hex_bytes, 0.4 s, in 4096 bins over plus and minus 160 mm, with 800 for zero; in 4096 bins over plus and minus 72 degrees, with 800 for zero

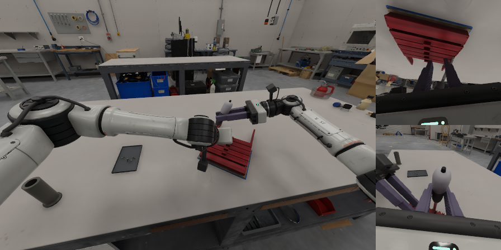R 134 282 467, -94 29 17, 20 6 98, 29. L 124 354 393, 37 68 64, -93 26 26, 30. Base. Camera 449, 0 57 82, 100 0 0

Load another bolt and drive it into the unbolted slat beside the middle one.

7C682E71D8178E2821D8E840ABD6A777A8A649ECEF800800800
